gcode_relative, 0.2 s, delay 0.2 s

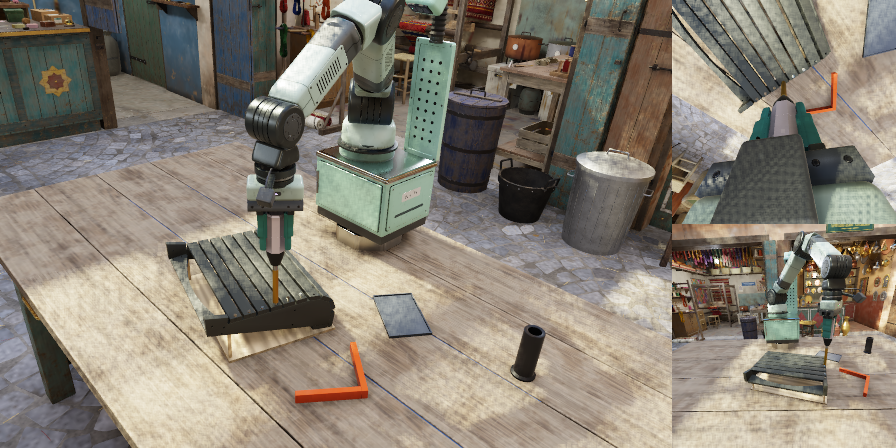R 496 199 247, -1 -2 -100, -80 61 0, 34. Camera 998 838 713, -63 -62 -47, -71 70 5

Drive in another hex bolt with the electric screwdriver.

G91 G1 X0.1 Y0.0 Z-1.1 A0.0 B0.0 C0.0 S0.0
